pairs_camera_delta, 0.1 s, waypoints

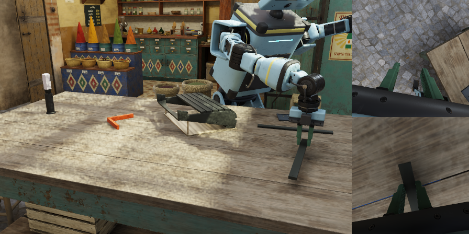R 457 88 1131, 1 95 32, 89 13 -44, 22. L 1012 -269 1546, 13 99 9, -87 16 -46, 44. Base. Camera 498, -1 -95 -32

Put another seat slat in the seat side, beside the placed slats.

R: position x=+29 y=-39 z=+45 rotation rx=+1.1 ry=-12.6 rz=-5.1 grip=-22 | L: position x=+0 y=+0 z=+0 rotation rx=+0.1 ry=+0.3 rz=+0.2 | base forward=+0 left=+0 turn_left=+0.0
